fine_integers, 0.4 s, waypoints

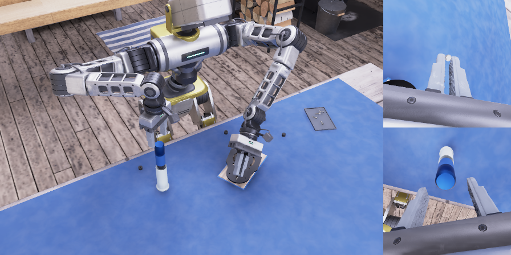R 358 -279 1013, 0 0 -100, 51 -86 0, 58. L 525 -63 889, 54 -62 -57, -32 -77 55, 8. Base. Camera 1171 -601 1854, -65 36 -68, 48 88 0
35835,-27932,101328,-30272,-8365,-27,5795,52537,-6328,88899,23105,-1511,8483,817,0,0,0

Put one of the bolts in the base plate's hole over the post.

35849,-27962,101363,-30265,-8363,-40,5795,48680,-3392,88159,26564,2770,7966,0,3,4,3
